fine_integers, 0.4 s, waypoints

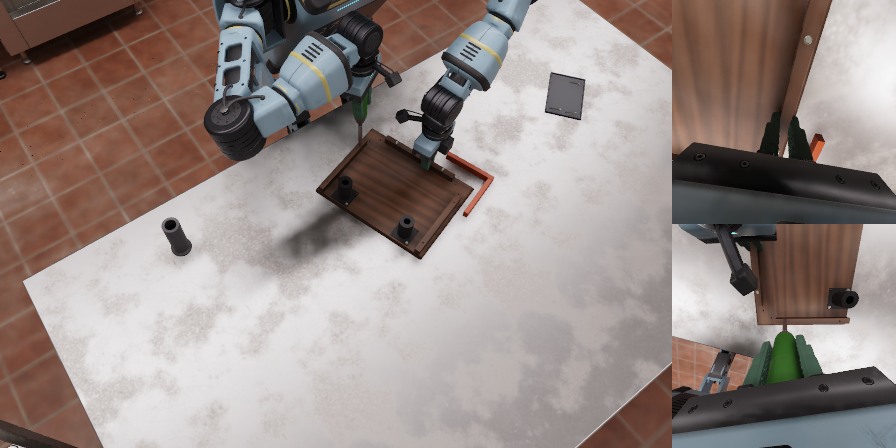R 343 -135 947, 6 5 -100, 49 -87 -1, 33. L 480 -26 792, 1 -1 -100, -29 96 -1, 12. Base. Camera 1005 -702 1961, -39 29 -88, 59 81 1
34341,-13535,94724,-30074,-7781,-1084,3299,48020,-2587,79225,-4659,30973,-152,1230,0,0,0

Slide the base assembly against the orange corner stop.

34362,-13408,94809,-29906,-7780,-1012,0,47968,-2345,79245,-4896,30973,48,0,-178,1341,2
